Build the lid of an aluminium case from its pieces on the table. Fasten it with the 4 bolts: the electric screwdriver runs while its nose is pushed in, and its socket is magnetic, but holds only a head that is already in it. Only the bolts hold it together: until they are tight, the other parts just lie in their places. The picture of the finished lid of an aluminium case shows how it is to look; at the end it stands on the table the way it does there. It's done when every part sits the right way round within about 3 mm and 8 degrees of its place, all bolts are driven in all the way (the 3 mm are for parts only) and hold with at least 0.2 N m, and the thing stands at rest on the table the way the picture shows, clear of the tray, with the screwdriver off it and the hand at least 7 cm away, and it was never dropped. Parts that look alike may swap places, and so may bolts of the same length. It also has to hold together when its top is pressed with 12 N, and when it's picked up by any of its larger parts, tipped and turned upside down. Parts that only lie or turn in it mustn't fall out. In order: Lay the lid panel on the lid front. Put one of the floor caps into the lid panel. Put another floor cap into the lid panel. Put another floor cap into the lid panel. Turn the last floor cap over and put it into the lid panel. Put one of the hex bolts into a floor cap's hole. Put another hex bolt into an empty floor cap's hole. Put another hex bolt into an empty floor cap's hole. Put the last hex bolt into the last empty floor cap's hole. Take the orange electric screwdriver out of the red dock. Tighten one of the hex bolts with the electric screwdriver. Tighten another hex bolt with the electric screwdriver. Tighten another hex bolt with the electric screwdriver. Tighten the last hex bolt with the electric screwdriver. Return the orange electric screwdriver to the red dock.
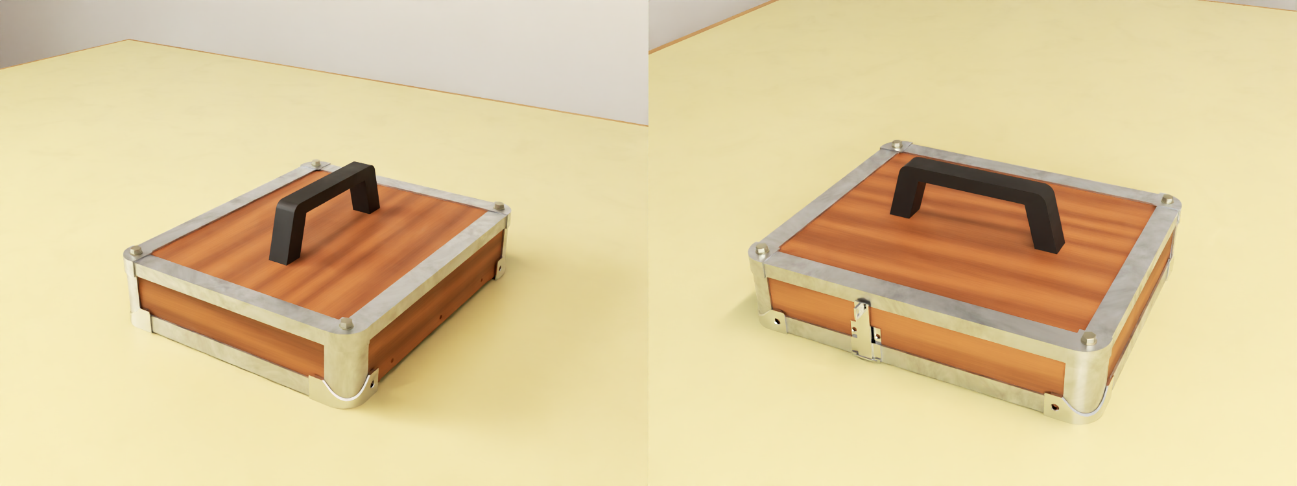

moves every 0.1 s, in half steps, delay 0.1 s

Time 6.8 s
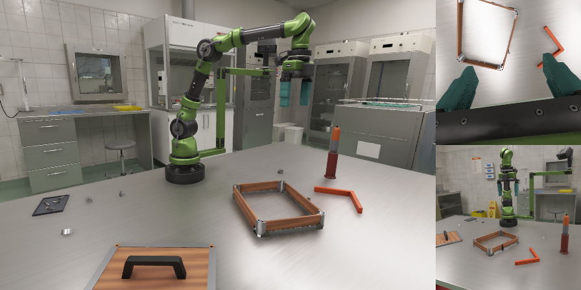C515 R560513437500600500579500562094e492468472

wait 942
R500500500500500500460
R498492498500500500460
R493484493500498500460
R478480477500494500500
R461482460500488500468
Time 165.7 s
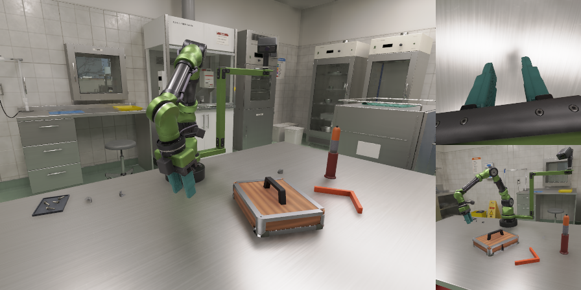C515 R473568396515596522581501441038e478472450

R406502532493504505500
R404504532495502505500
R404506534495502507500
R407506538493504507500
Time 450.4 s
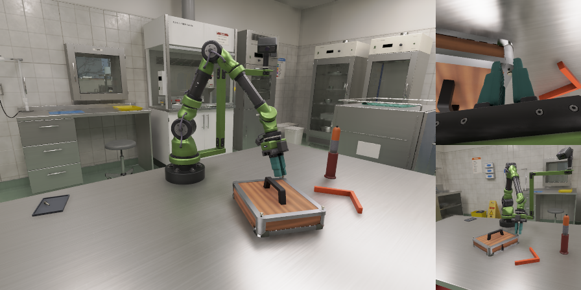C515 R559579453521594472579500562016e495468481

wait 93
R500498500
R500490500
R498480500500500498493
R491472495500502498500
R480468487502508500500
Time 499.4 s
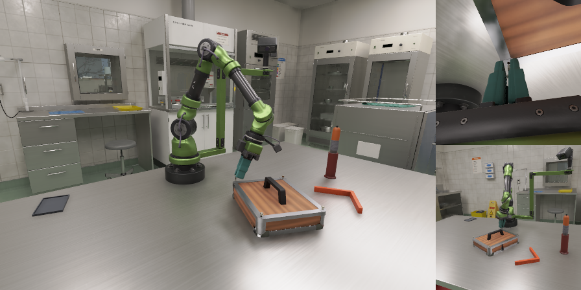C515 R518575442466594494513498401008e492467478

R500504500
R500504500
R500504500
R500504500
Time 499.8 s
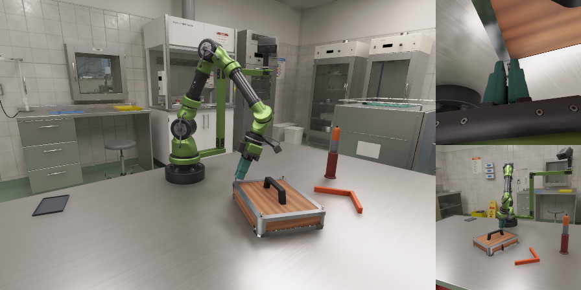C515 R518576442466594493514497401008e493468478

R500504500
R500504500
R500504500
R500506500502500500500
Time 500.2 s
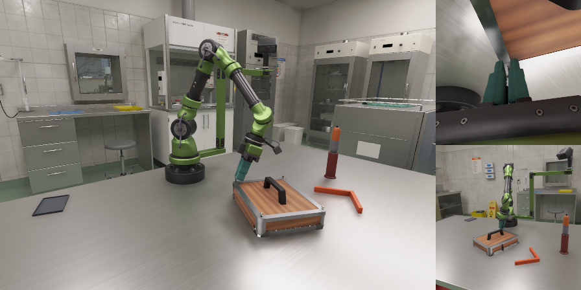C515 R518577442466594493514497401008e494468477

R500506500
R500506500502500500500
R500504500502500500500
R500502498
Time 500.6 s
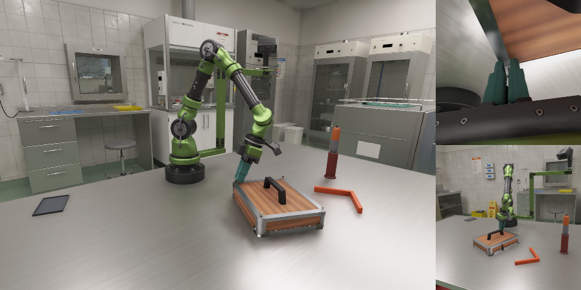C515 R518578442466594494513499401008e495468477

hold
hold
hold
hold
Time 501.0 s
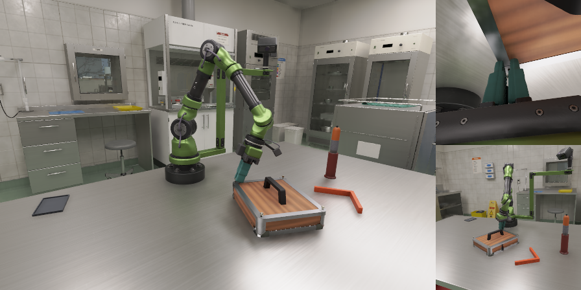C515 R518579441466594495514499401008e495468477

hold
hold
hold
hold
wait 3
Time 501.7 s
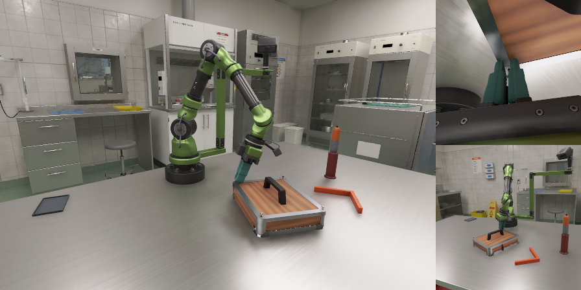C515 R518579441466594495514499401008e495468477

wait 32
R500500500500500500509
hold
hold
hold
hold
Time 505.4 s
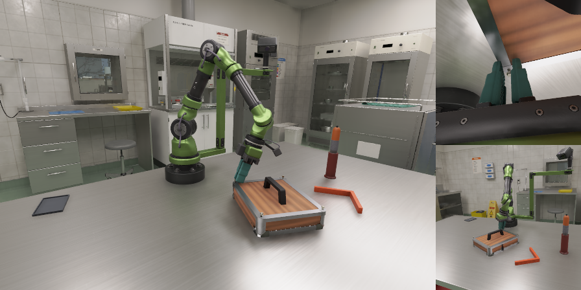C515 R518579441466594495514499401017e495468477

hold
hold
hold
hold
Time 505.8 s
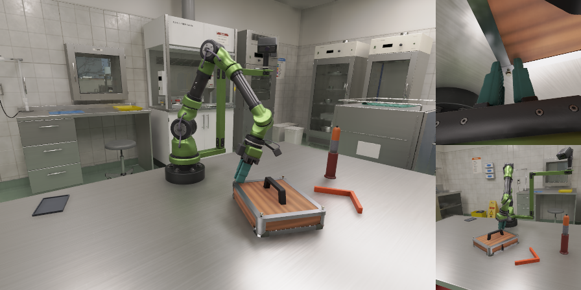C515 R518579441466594495514499401017e495468477

hold
hold
hold
hold
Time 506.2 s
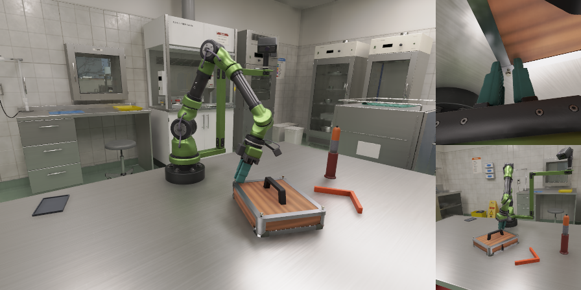C515 R518579441466594495514499401017e495468477

hold
hold
hold
hold
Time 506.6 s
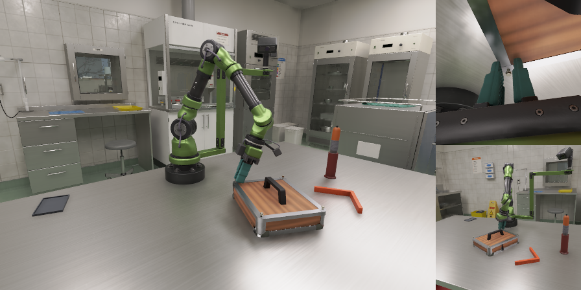C515 R518579441466594495514499401017e495468477

hold
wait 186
R500492500
R500482500500500500531
R502468502
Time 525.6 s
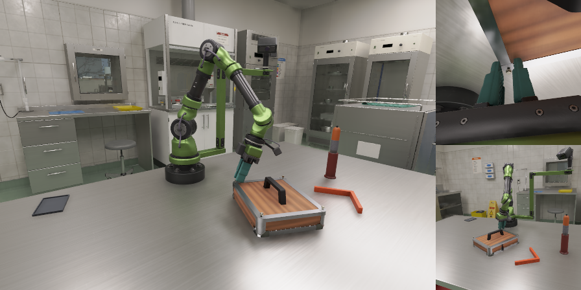C515 R518577441466594495514499401017e494468477

R505458503502496500500
R515442508506486497500
R531430513509476494500
R548424520513464492500
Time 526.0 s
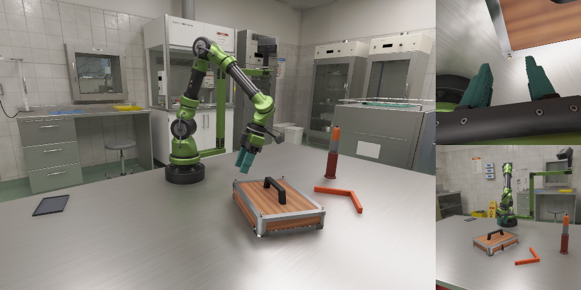C515 R522564443470595495523502403048e486465479

R561426528514454489500
R570434533516446487500
R577440534516440485500
R581446535513436484500
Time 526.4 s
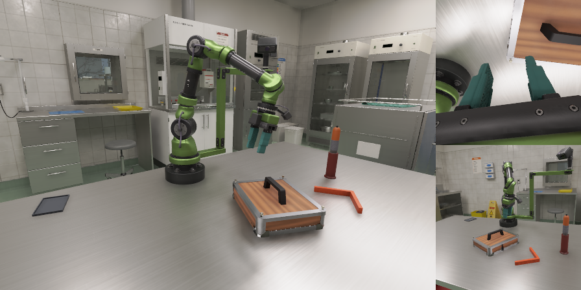C515 R537549450481598496560508420048e482464481

R581452537512434484500
R583456537510432484500
R587458538507430483500
R587462538505428481500
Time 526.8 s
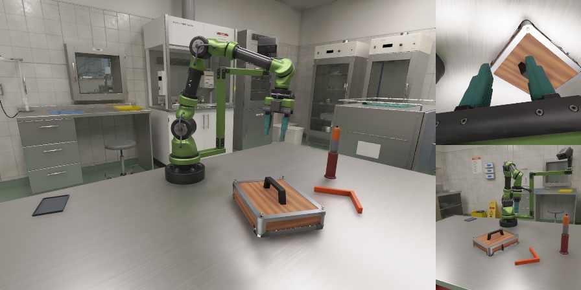C515 R555539458495600497592503461048e486465482

R588466540503428481500
R590466540499428480500
R590468542495428481500
R590472542493428481500
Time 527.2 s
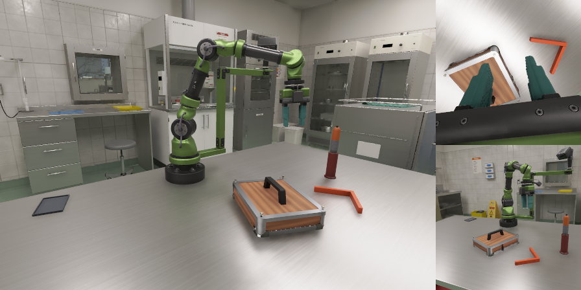C515 R573532465509600498599491508048e491466481

R592474541490428479500
R592476541488426478500
R594480541484426478500
R596484541480428479500
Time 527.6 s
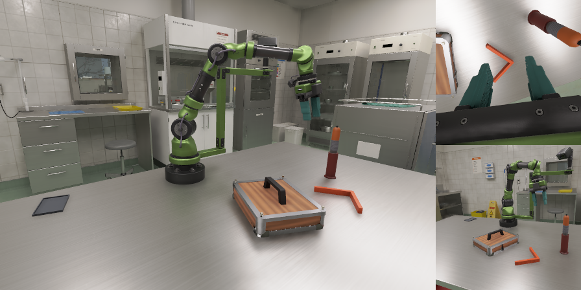C515 R596526476527596499573480566048e502471481

R596488543478428477500
R596494541476430478500
R594498539472432478500
R585508537472438478500
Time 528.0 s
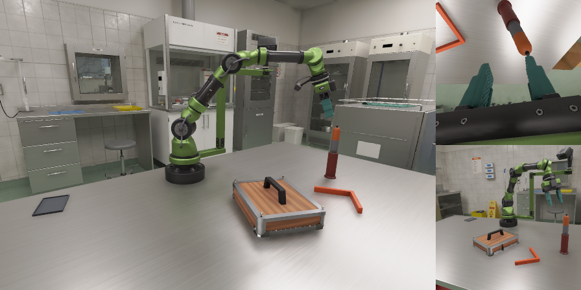C515 R617525485542591501525488596048e515480482

R572520533477448482500
R546524519484468488500
R522524509491486493500
R509514503
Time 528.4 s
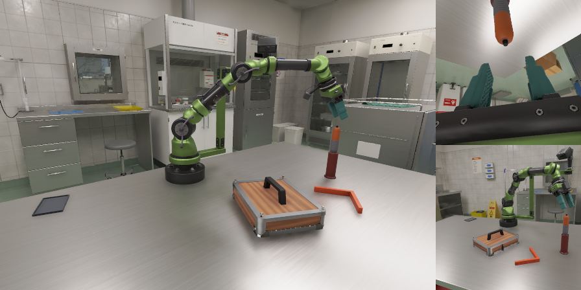C515 R627528490549587501499499600048e521485482

R502506502500498498500
hold
hold
hold
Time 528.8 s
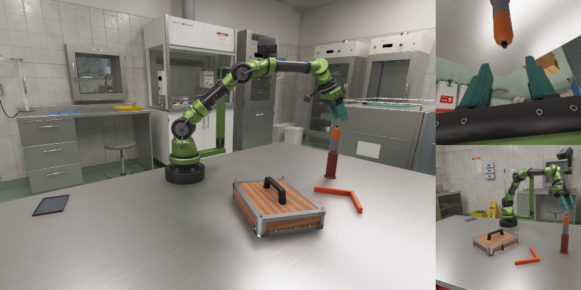C515 R627530490550586502498500600048e521485482

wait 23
R500508498
R500518498
R500532500
R500546500
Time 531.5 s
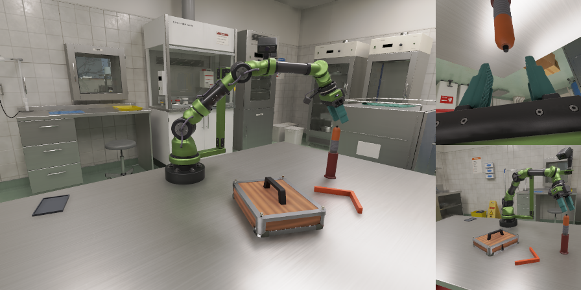C515 R627534490550586502498500600048e521485482

R500554500
R500552500
R500544500
R500536500
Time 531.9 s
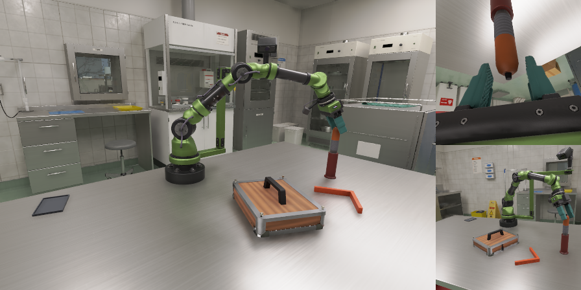C515 R628544490550586502498500600048e521486481

R500526500
R500516500500500500460
R500508500500500500460
R500504500500500500460
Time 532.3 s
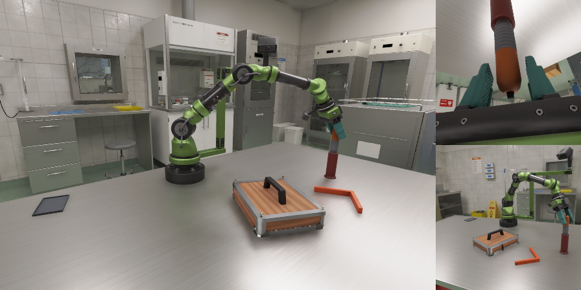C515 R628549490550586502498500600041e522487481

R500500500500500500460
R500500500500500500490
R500500500500500500490
R500500500500500500490
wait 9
Re500498512
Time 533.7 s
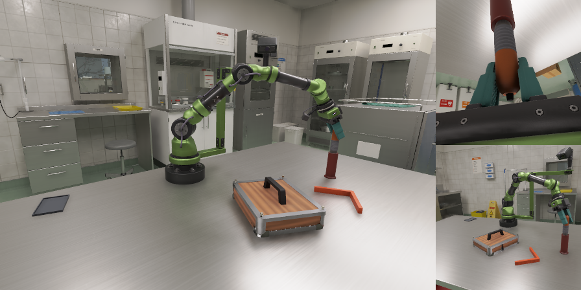C515 R628549490550586502498499600030e522487481

hold
hold
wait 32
R500494500
R500486500
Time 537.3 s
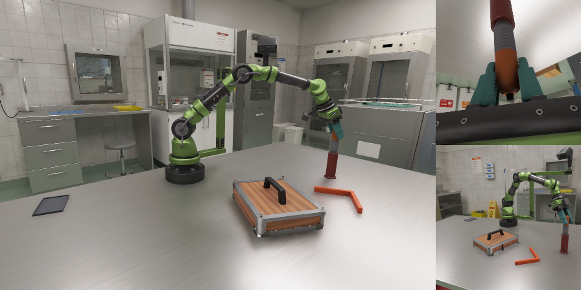C515 R628549490550586502498499600030e522486482

R500466500
R500442500
R500422498
R500408498
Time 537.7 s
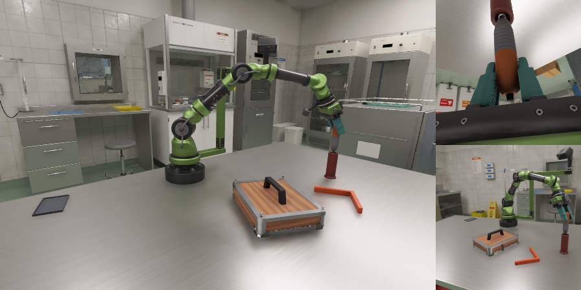C515 R628540490550586502498499600030e521485483

R500404500
R500408500
R491422495
R473436484
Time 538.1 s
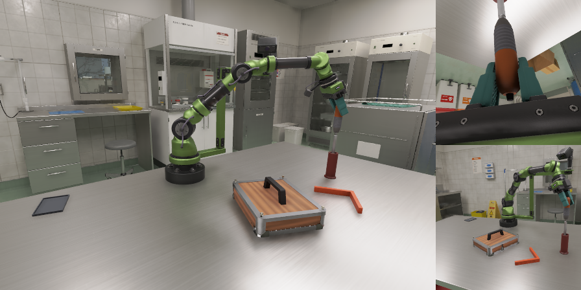C515 R627522490550587502498499600030e522486484

R453450471
R432464459
R419478451
R412490448
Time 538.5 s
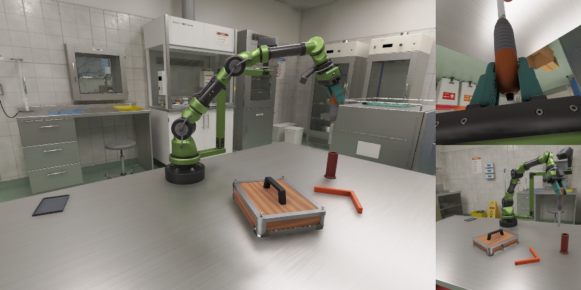C515 R615510482551586502498499600030e507474480

R412500448
R414506447
R416512447
R416516447
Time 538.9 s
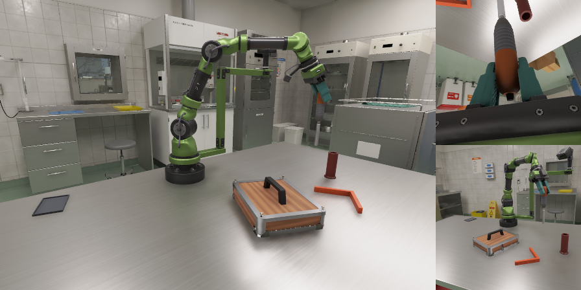C515 R596511471551586502498499600030e487465479

R416520447
R417526449
R421534452
R426544456
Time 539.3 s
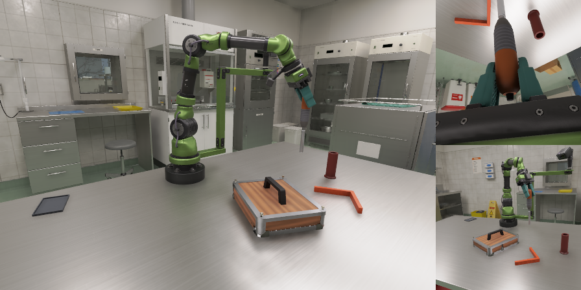C515 R580515461551586502498499600030e476463482

R435552460
R450558470
R468552481
R484536490
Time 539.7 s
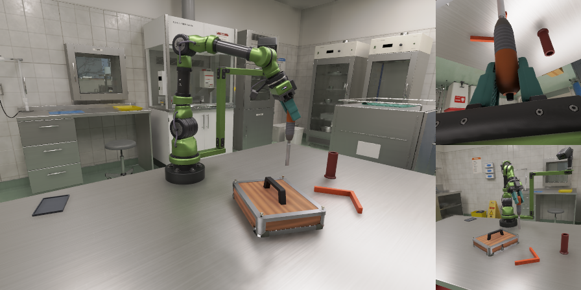C515 R566526452551586502498499600030e468462485

R495520497
hold
hold
hold
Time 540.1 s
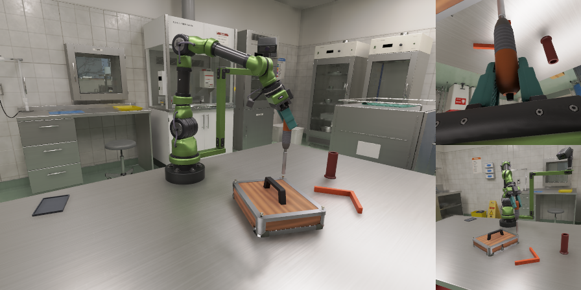C515 R564532451550586502498499600030e468462485

hold
hold
hold
hold
R498500500
hold
hold
R500498500
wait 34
R500502500
R502506498
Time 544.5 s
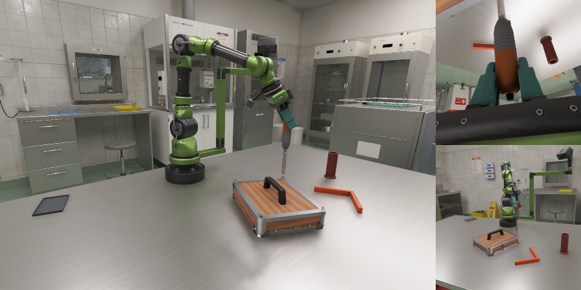C515 R564532451551586502498499600030e468462485

R502508500
R500508500
R498506500
R498506500
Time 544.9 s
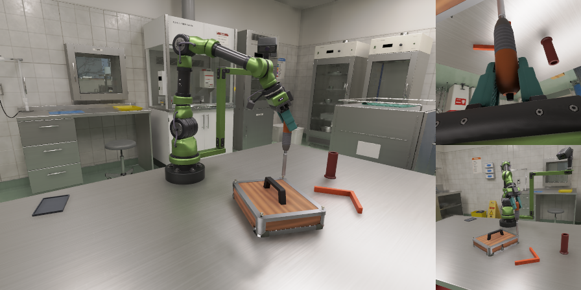C515 R565534451551586502498499600030e469462484

R500504500
hold
hold
hold
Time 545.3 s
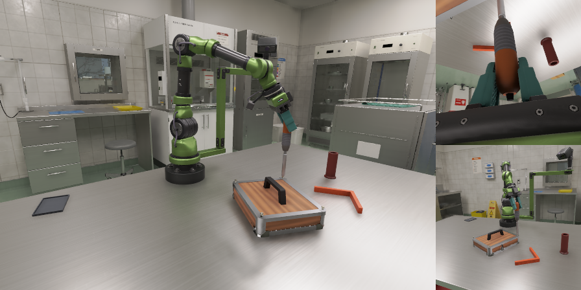C515 R564534451550586502498499600030e469462484

hold
R500506498
R500510498
R500510500
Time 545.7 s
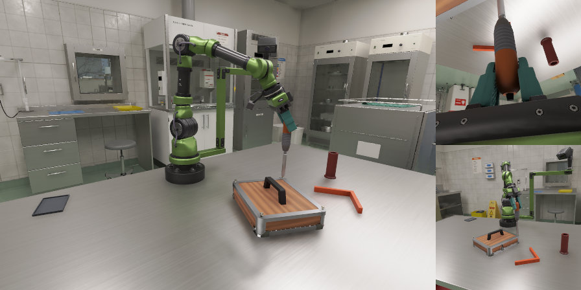C515 R564534451550586502498499600030e469462484

R500510500
R500510500
R500510498
hold
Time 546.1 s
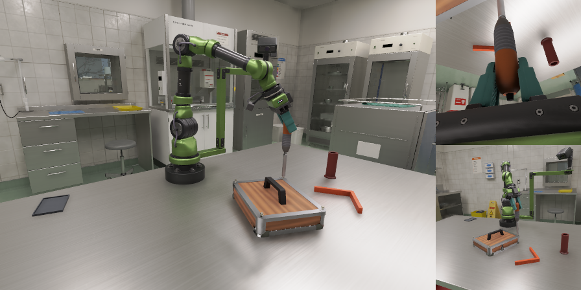C515 R565535451551586502498499600030e469462484

R500510500
R500510500
R500510500
R500510500
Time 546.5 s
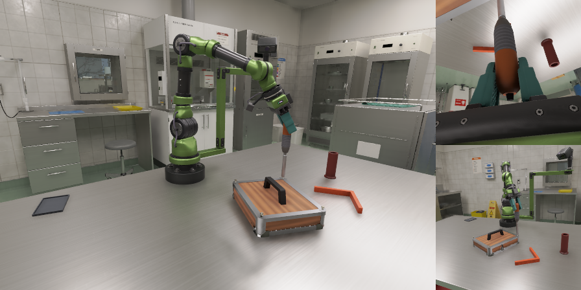C515 R564536451550586502498499600030e469462484

hold
R500512500
hold
hold
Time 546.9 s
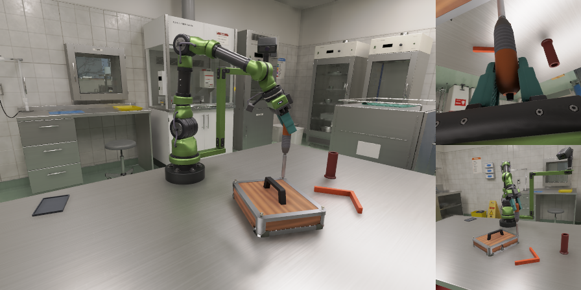C515 R564536451550586502498499600030e469462484

R500512500
hold
hold
R500512500
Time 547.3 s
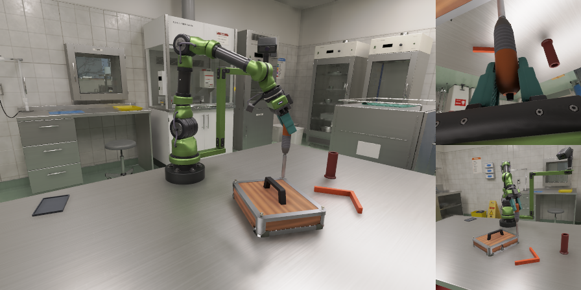C515 R564536451550586502498499600030e469462484

hold
R500514500
hold
hold
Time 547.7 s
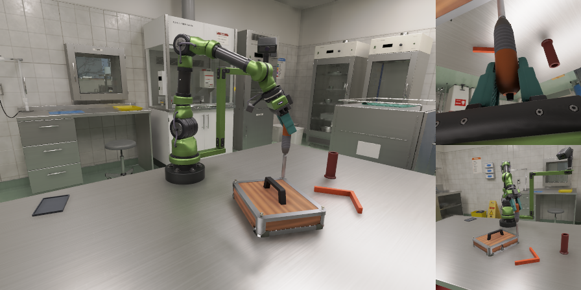C515 R564536451550586502498499600030e470462484

hold
hold
hold
hold
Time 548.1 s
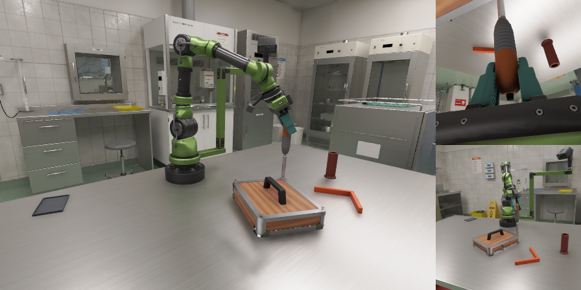C515 R564536451550586502498499600030e470462484

hold
R500512500
R500514500
hold
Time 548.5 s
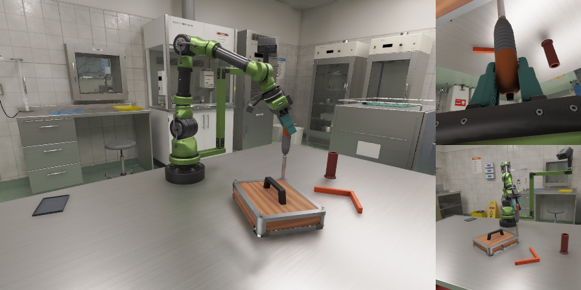C515 R564537451550586502498499600030e470462484

R500512500
hold
hold
hold
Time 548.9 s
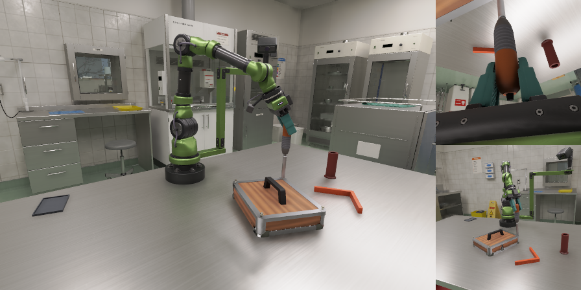C515 R564537451550586502498499600030e470462484

hold
hold
hold
R500512500
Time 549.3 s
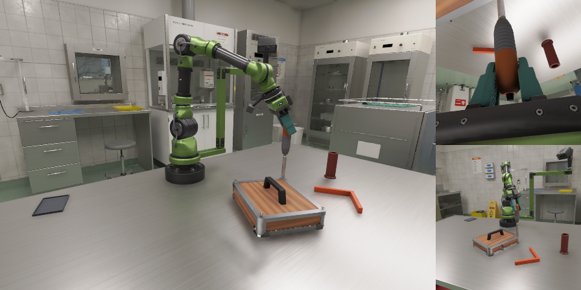C515 R564537451550586502498499600030e470462484

hold
hold
hold
hold
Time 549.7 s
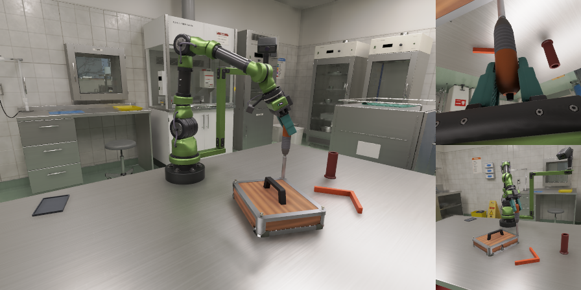C515 R564537451550586502498499600030e470462484

R500512500
hold
hold
R500512500
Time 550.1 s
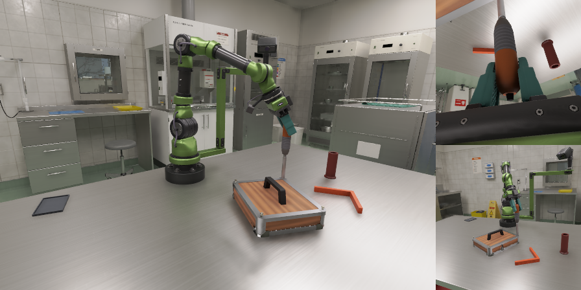C515 R564537451550586502498499600030e470462484

hold
R500512500
hold
hold
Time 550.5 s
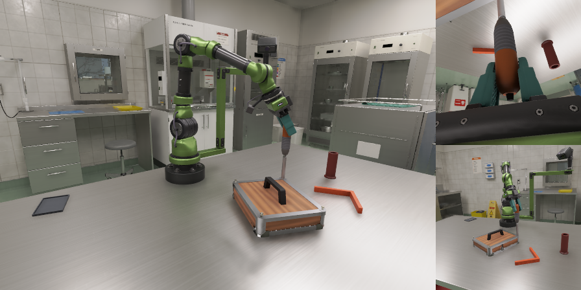C515 R564537451550586502497499600030e470462484

R500512500498502500500
hold
hold
hold
